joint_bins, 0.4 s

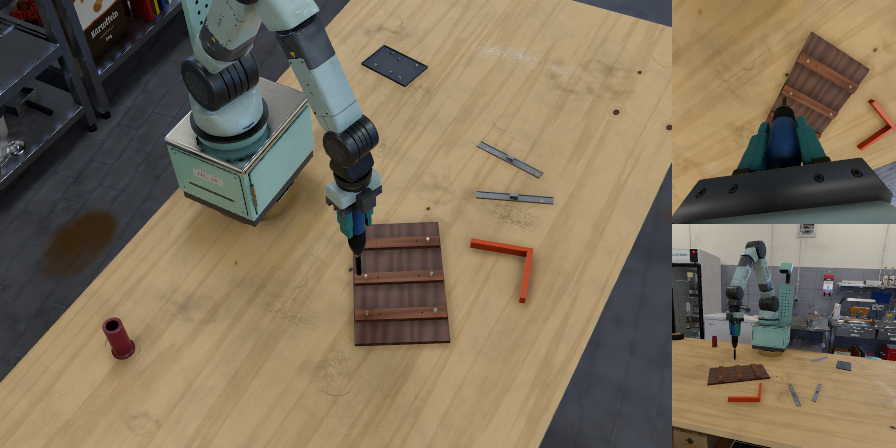R joints 16 23 2 128 -2 30 8, 354 -125 216, 0 -1 -100, 36 93 -1, 36. Camera 917 -1001 1465, -37 53 -77, 86 51 -6

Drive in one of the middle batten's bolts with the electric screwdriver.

120 136 128 126 126 122 135 0
